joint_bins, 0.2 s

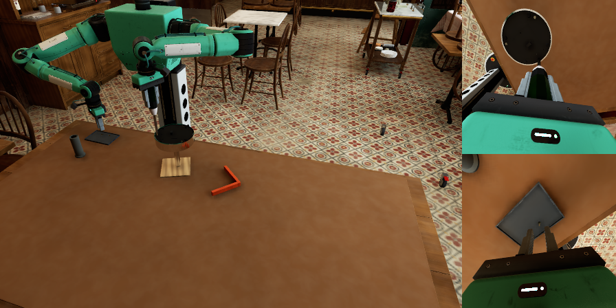R joints 69 45 -105 128 -121 77 -58, 375 -161 52, 0 0 -100, -55 -84 0, 24. L joints 103 55 -96 111 100 -92 122, 536 271 330, -1 -1 -100, 91 -41 0, 33. Torso joints 668. Base. Camera 1484 879 864, -78 -23 -59, -29 96 0

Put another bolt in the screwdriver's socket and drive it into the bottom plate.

128 128 128 128 128 128 128 55 127 128 128 128 127 129 128 1 128 128 128 128
